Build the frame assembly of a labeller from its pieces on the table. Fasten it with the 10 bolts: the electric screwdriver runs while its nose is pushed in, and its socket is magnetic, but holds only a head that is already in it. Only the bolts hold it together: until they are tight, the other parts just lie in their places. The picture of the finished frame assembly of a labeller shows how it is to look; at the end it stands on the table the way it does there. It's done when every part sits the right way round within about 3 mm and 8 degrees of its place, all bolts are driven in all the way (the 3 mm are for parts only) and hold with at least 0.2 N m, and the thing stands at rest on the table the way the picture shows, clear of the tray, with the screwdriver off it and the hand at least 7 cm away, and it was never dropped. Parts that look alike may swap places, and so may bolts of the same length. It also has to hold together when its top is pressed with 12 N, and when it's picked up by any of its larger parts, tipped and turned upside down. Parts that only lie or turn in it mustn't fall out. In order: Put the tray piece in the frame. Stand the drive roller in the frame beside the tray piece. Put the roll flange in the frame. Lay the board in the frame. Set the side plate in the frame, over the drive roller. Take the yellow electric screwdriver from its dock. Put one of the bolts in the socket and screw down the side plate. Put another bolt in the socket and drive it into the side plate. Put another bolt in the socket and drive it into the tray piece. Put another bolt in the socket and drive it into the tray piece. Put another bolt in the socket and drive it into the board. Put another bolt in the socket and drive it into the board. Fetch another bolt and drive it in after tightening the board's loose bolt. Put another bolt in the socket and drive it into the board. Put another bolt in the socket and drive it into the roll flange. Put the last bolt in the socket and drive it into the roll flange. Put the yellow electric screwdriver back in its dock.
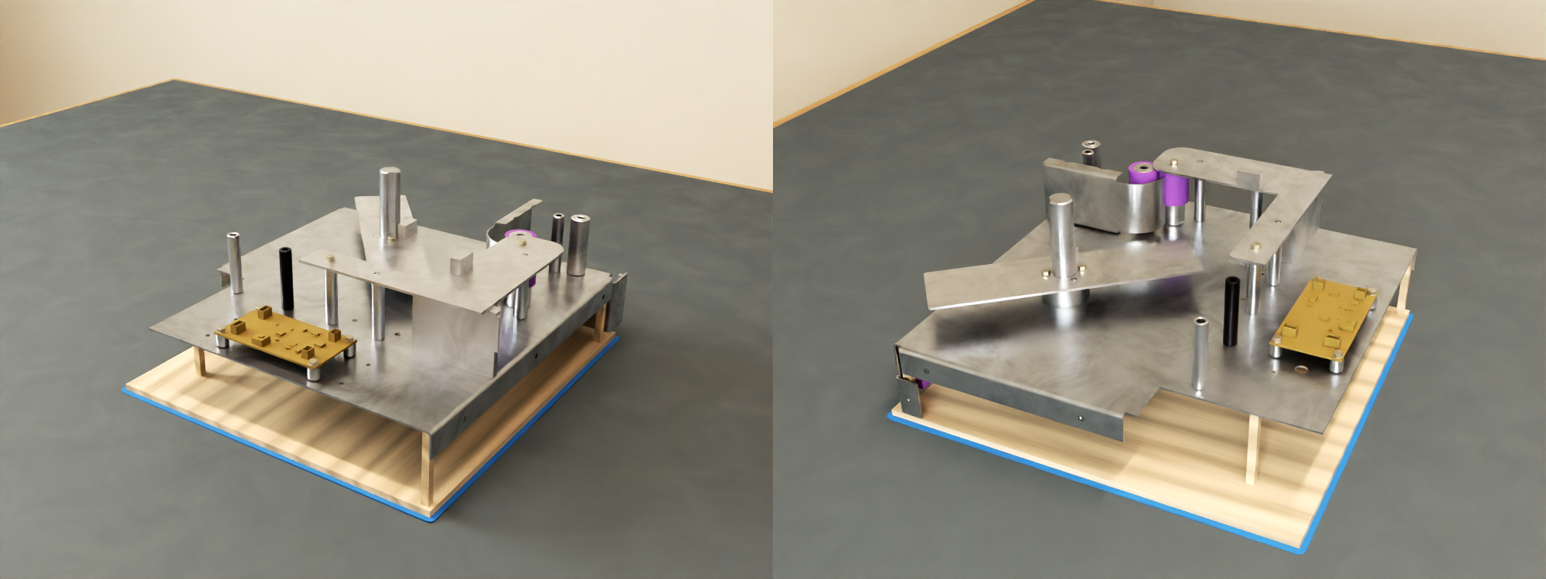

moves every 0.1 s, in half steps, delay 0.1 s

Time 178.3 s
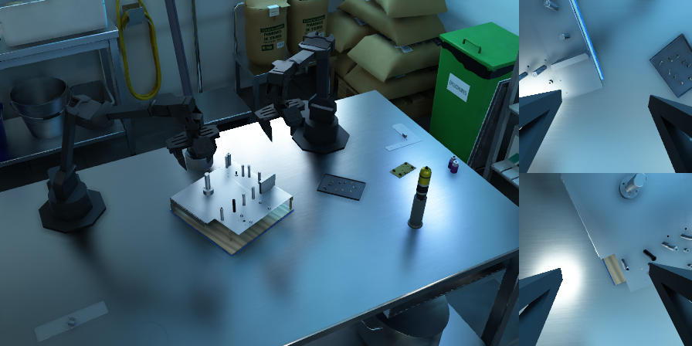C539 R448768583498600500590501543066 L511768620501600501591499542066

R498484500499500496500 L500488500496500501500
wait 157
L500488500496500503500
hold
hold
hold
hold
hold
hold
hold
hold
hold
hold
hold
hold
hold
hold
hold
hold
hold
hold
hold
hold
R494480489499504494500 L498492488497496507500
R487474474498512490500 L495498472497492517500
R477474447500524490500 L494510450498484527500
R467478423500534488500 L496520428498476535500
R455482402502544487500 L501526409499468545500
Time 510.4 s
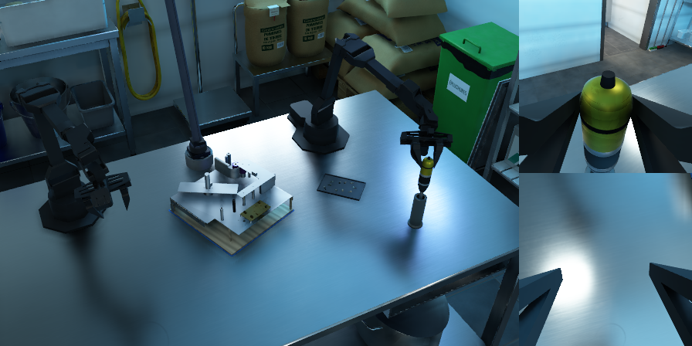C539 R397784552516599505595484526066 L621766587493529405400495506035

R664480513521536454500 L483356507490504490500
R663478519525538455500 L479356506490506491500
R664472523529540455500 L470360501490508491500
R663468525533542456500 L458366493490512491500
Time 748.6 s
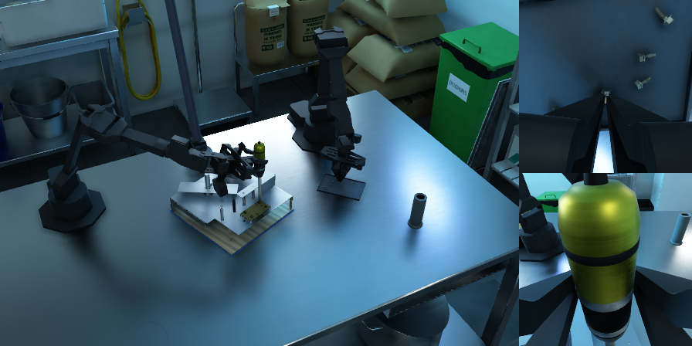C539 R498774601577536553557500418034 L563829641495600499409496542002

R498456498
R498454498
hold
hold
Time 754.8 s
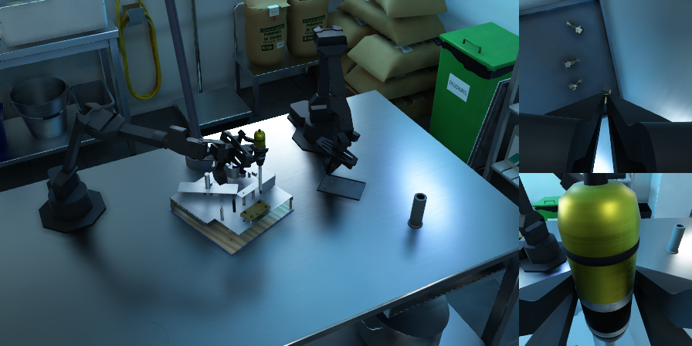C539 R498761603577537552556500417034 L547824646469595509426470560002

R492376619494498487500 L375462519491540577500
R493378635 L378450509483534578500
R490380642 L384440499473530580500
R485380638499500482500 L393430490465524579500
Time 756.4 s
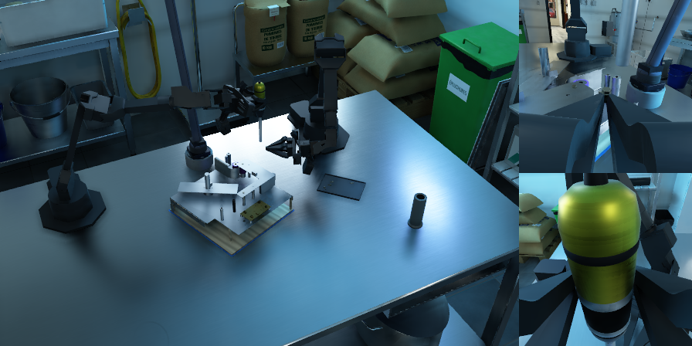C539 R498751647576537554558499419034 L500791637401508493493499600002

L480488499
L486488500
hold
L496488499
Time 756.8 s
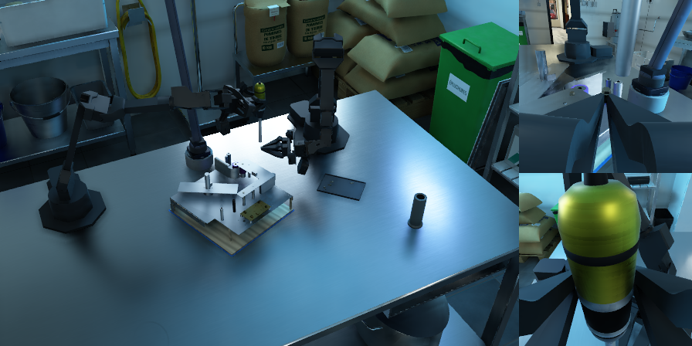C539 R498752647576538553558499418034 L496791637401509493493499600002

L498488498
hold
hold
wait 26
L498488500496500501509
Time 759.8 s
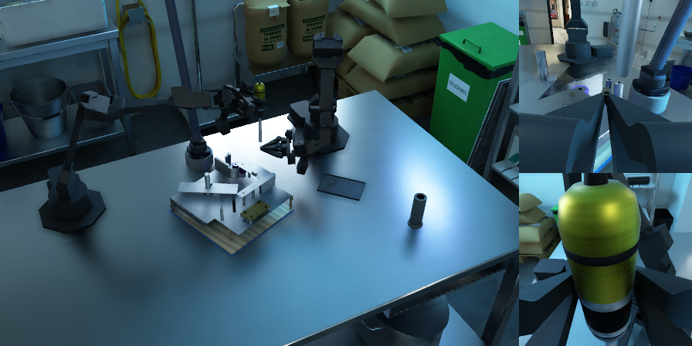C539 R498751647576537553558499418034 L496791637401509493493499600002

L499484504
L497482509
L496480511
L496480513
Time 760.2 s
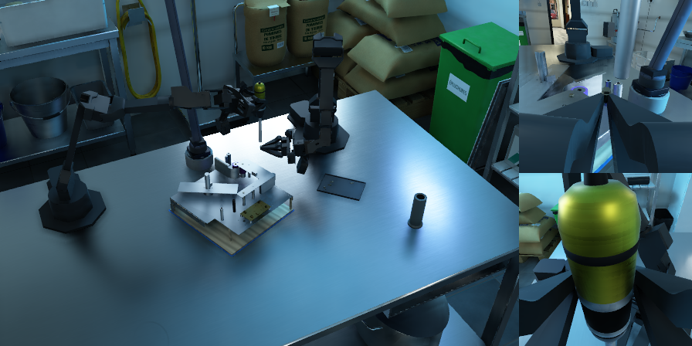C539 R498751647576537553558499418034 L496790637401509493493499600003

L496480513496500501509
L496480511
L497484509
hold
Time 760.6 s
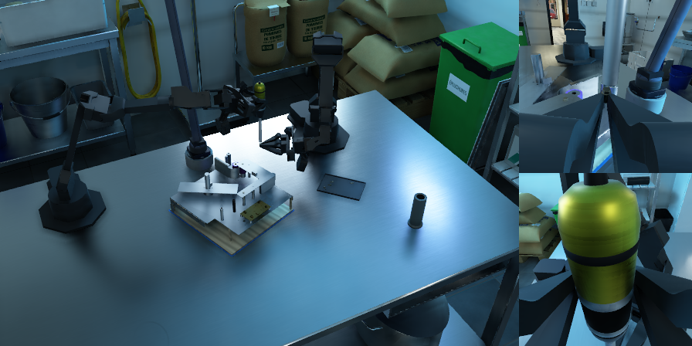C539 R498751647576537553558499418034 L496789639401509493493499600003

L500488500
L500490498
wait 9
L500486498
L500482498494500501500
L500480498
L500478498
L500478498
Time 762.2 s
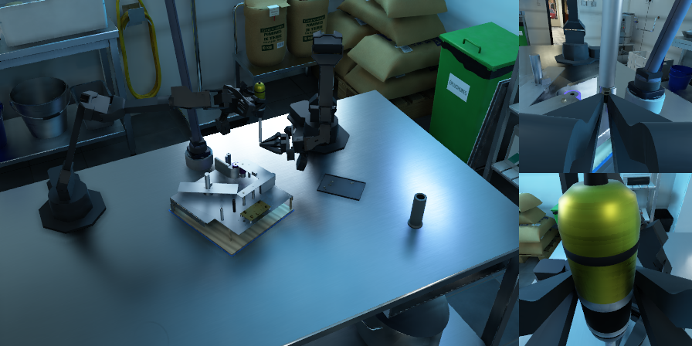C539 R498751647576537553558499418034 L496789639401509493493499600003

L500478498
L500476498492500501500
L500474498
L498472498
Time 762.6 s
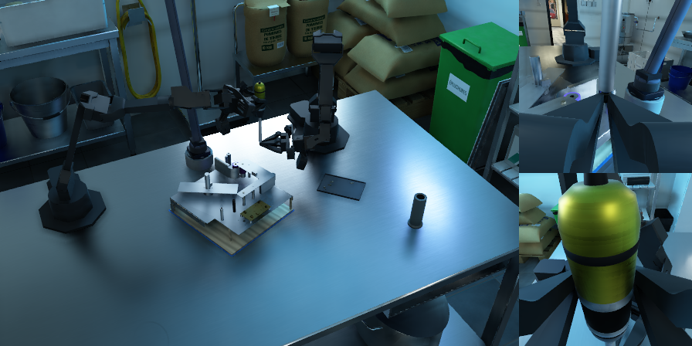C539 R498751647576537553558500418034 L496788640401509493493499600003

L497472496492500503500
L497474496
hold
L497478496
L497482496494500503500
L499484496
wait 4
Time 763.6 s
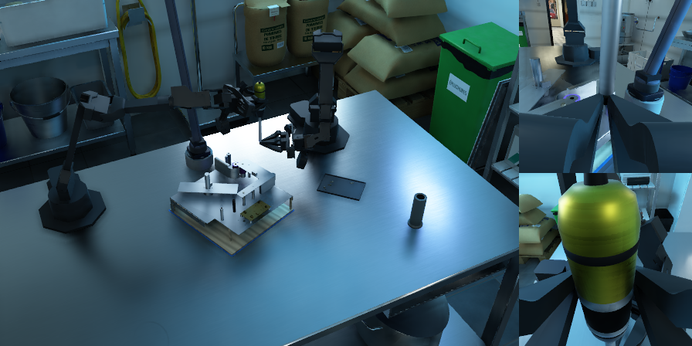C539 R498751647576537553558500418034 L496787640401509493493500600003

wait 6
R493454497 L499482496494500503490
R493460497501500492500 L499478496492500503500
R494468499501500494500 L500472498
R494478499501500496500 L500468498490500504500
R496490499500500498500 L498462498489502504500
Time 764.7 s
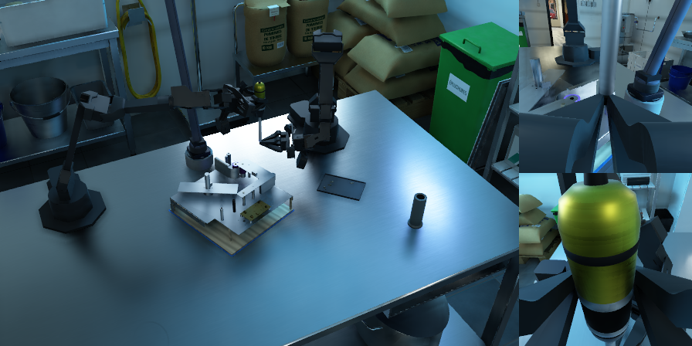C539 R498751647576537553558500418034 L496787640401509493493499600002

R498504498498498500500 L498456498487502506500
R500510498 L498454498487502508500
R500512498498498502500
hold
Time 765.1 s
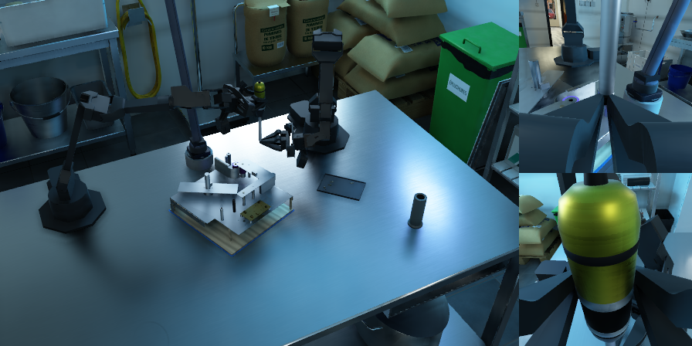C539 R498751647576537554558500419034 L496786640401509494494500600002

R499514496496500503500
R499500494498500500500 L499468494491498506500
R497480494499502496500 L499480492492498503500
R495464495501502492500 L499488492496498501500
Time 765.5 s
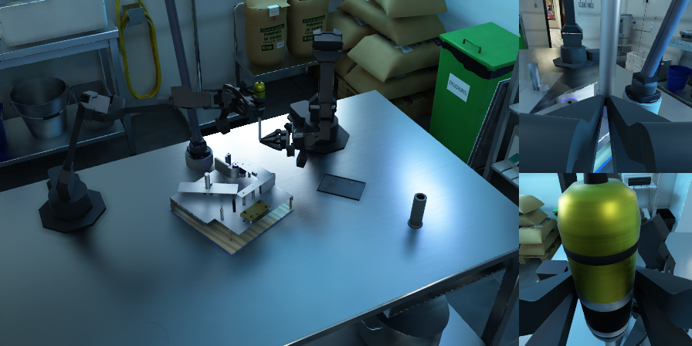C539 R497751647575537554558500419034 L496786641400508495495500600002

R493454495500502490500 L499494492498496500500
R493450495 L499494492
L499492494
R491450497 L499490496
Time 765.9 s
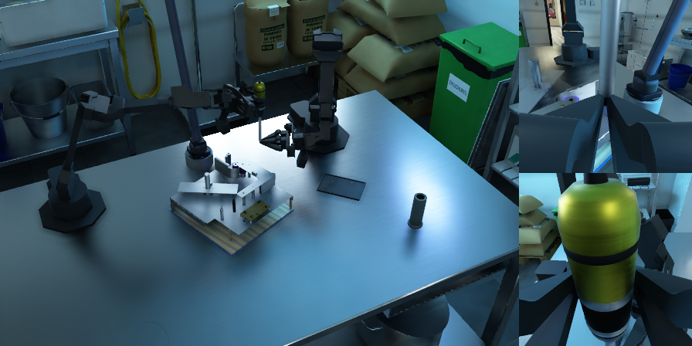C539 R498751647576537554558500418034 L496786640401510494494500600002

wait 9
R491450497502500489500
L500490498496498503515
R491448497 L500490498496498501507
R490446500 L500490500496500501500
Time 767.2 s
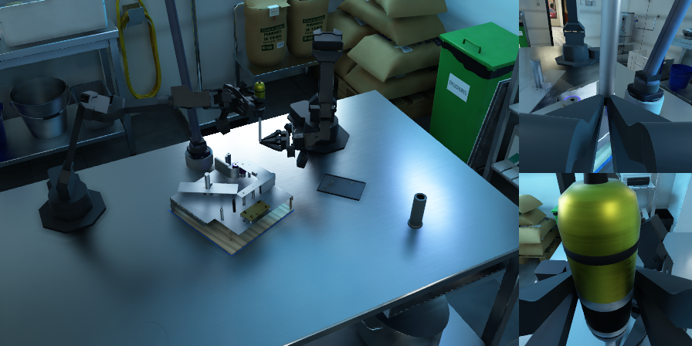C539 R498751647576537554558499418034 L496786640401509493493500600009

hold
L500492502
L500496500498500500500
L502502502500500500505
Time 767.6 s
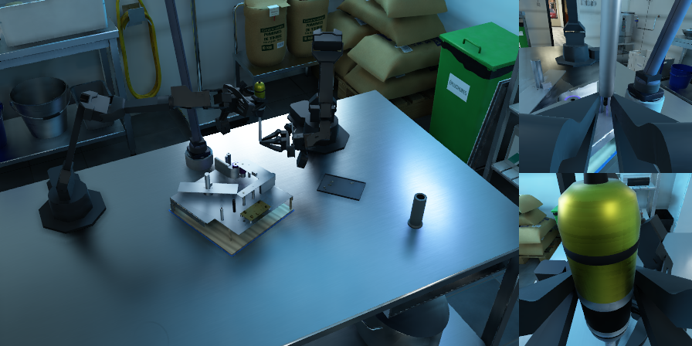C539 R498751647576537554558500418034 L496786640401509493493500600008

L504506501
L509508503
L513508502
R490446500 L514504502
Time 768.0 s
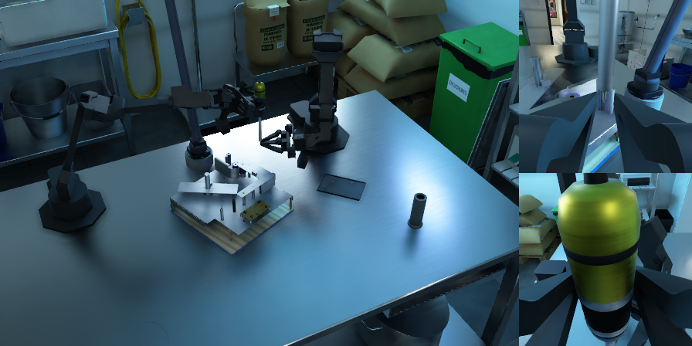C539 R498751647576537554558500418034 L497788640401510493493500600013

L512502500
hold
L504496499496500501500
L502492498
